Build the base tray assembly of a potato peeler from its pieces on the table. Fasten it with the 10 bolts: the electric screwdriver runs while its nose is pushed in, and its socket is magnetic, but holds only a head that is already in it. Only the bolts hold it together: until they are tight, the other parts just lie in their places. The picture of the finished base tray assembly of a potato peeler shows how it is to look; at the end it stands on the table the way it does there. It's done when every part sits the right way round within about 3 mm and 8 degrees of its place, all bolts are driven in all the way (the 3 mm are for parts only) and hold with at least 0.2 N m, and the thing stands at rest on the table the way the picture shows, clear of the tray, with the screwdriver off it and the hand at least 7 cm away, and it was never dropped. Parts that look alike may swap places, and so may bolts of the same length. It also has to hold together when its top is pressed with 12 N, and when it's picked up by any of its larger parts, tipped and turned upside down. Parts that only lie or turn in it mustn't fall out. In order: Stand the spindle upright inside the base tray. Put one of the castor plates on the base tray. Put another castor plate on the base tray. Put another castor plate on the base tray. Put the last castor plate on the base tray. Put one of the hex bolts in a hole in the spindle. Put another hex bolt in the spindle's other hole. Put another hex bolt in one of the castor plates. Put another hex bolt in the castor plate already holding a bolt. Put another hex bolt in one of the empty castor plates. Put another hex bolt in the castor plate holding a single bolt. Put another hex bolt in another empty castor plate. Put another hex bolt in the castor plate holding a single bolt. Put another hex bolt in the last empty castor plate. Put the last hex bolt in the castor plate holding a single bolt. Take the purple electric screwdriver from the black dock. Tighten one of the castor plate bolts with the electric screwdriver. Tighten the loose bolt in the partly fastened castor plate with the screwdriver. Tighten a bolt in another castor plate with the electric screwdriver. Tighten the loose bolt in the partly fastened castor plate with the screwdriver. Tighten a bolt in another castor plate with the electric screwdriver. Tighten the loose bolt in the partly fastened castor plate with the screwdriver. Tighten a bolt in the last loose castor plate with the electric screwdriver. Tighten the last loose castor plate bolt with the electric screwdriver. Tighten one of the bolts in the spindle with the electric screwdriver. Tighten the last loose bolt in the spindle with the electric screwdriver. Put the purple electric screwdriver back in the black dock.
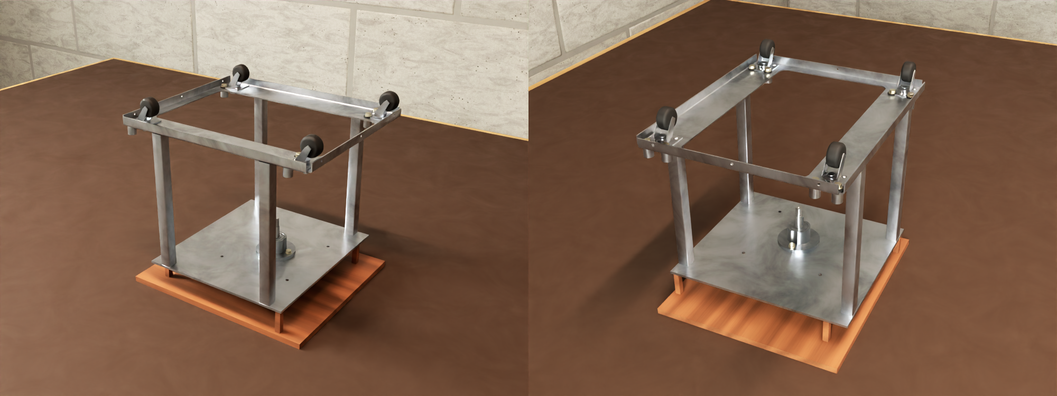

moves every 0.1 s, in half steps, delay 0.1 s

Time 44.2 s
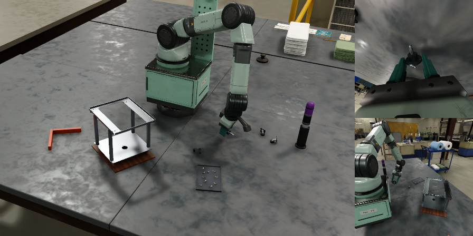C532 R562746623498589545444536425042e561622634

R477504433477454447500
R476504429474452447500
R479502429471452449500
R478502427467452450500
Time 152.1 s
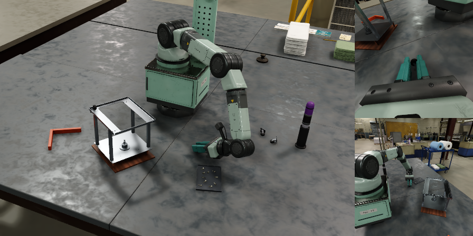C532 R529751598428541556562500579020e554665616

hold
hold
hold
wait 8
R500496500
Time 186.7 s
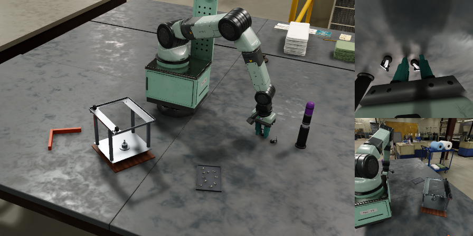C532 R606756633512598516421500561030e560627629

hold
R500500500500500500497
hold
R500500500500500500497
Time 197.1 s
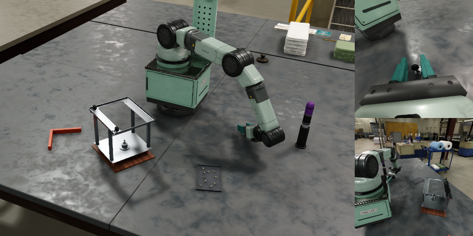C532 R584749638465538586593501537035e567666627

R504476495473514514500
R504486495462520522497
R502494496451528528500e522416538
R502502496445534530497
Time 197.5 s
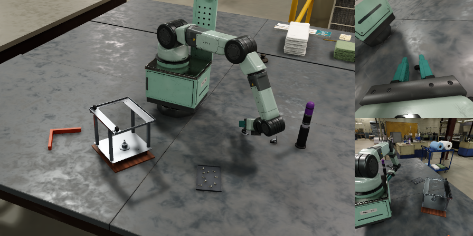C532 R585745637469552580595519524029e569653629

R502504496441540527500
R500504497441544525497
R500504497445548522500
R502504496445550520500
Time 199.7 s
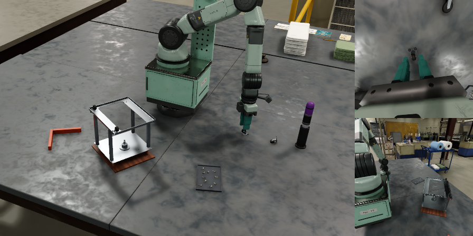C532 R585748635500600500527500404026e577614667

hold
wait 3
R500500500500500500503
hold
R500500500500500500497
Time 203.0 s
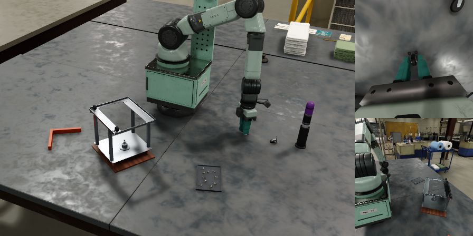C532 R585754635500600500530500405015e578619663

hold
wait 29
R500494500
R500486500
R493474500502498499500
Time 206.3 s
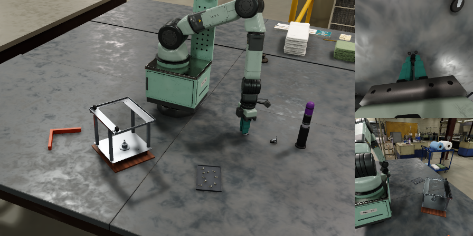C532 R585754635499600500530500405011e578619663

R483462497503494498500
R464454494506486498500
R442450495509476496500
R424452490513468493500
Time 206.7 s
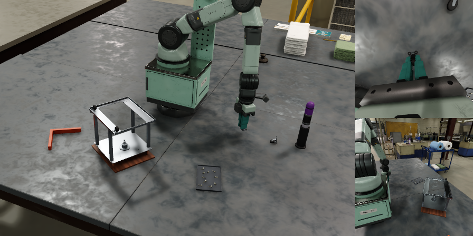C532 R582747635501600502535502406011e573612662

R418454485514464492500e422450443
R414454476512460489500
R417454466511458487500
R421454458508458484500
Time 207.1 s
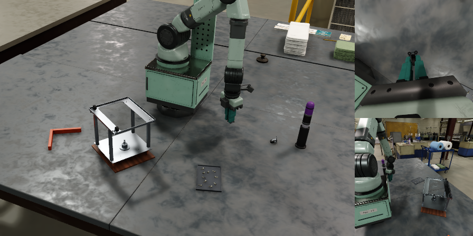C532 R565736632505599512558506419012e556601650

R422454450506460484500
R422456450501462484500
R420458449498462484500
R417460453497464485500e430478488
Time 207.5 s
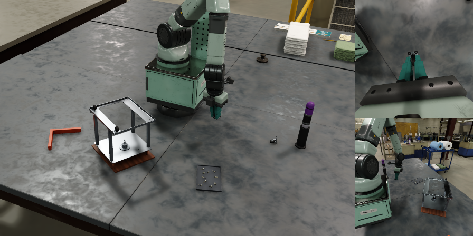C532 R548727622513598518580501440011e537593642

R415460457492466486500
R413460464491468487500
R410462471489468488500
R408464475487468492500
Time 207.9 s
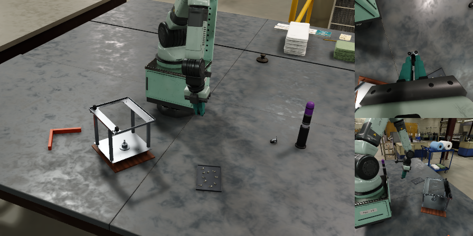C532 R532719614518597518591490459011e521588640

R403462478485470493500
R402464484484470494500
R401464489485468496500
R402466497484468499500
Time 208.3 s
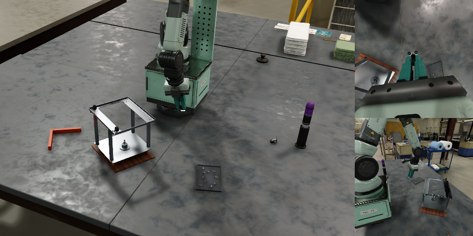C532 R510710609522597512597480485011e507584644

R404466503485468503500
R402470511485468506500
R401476517486466508500
R399486523487462509500
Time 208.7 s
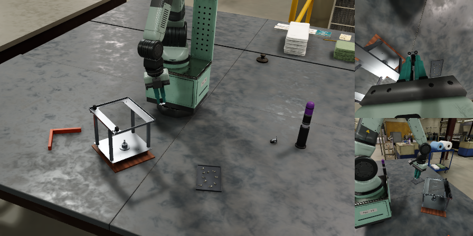C532 R490703609519598505598481510011e498580651

R402494531488460514500
R404502537490458517500e482496516
R412506536493458517500
R432512532497464517500
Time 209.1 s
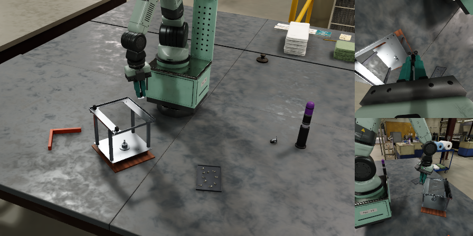C532 R471701615511599501593489536011e492578656

R450516523499474513500
R469520515500484507500
R486518508501492504500
R497512502
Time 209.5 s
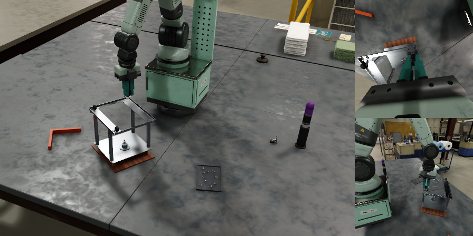C532 R458704621501600500583499556011e488579656

hold
hold
hold
hold
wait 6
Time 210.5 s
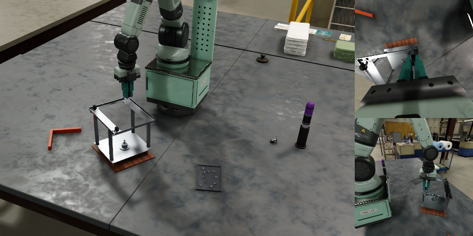C532 R457706621500600500581500558011e488579655

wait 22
R500504500
R500508500
R498510501
R498508501
R500506500
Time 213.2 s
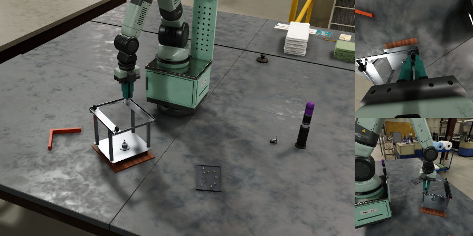C532 R457707621500600500581500558011e487580654

R500504500
R500502500
R500502500
hold
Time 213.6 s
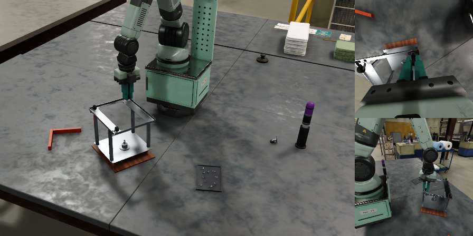C532 R457708621500600500581500558011e487580653

R500502500
hold
R500502500
R500502500
R500502500
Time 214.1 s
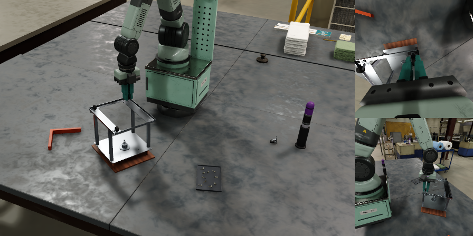C532 R457709621500600500581500558011e487581653

R500502500
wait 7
R499502498
hold
R500504500
R500502500
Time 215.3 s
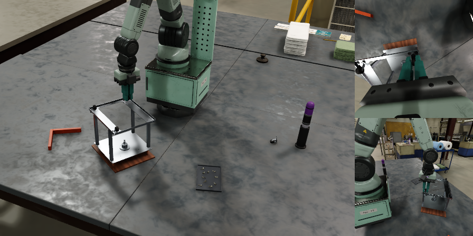C532 R457709621500600501581500558011e486581652

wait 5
R500504500
hold
hold
hold
hold
Re478500511
hold
hold
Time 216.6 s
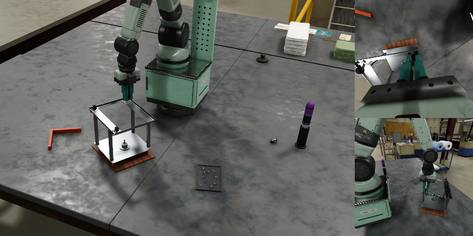C532 R457709621500600500581500558011e485581653

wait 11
R500504500500500500521
hold
hold
hold
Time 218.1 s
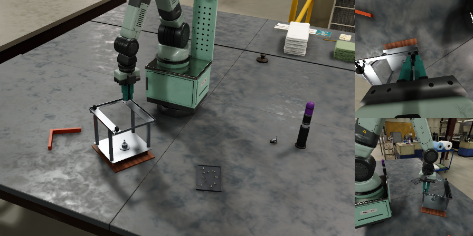C532 R457709621500600500581500558017e484581654

hold
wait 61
R500498500
R500490500
R502482499
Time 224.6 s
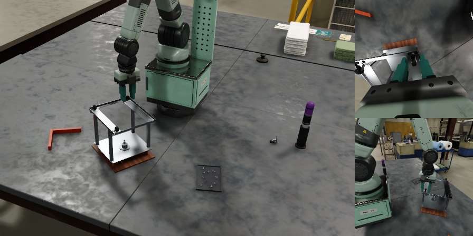C532 R457709621500600500581500558032e484581654

R508472497502500499500
R517466490503500498500
R536464482509500496500
R555472473514500495500
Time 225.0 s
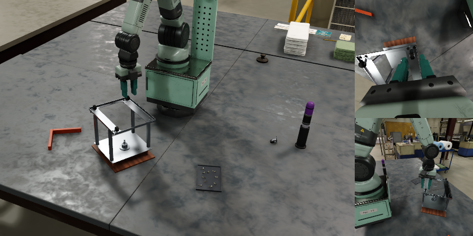C532 R459703620501600502581498558032e487579657

R573484465517500496500
R586498463518500494500
R593508468519500496500
R595514474519500499500
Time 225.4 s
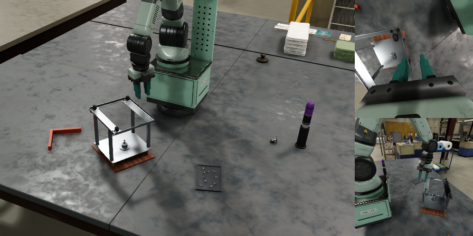C532 R475701613504599514581488557032e493579654

R600520478517498503500
R599524483515498504500e552524456
R598528489513496505500
R595528496512494506500
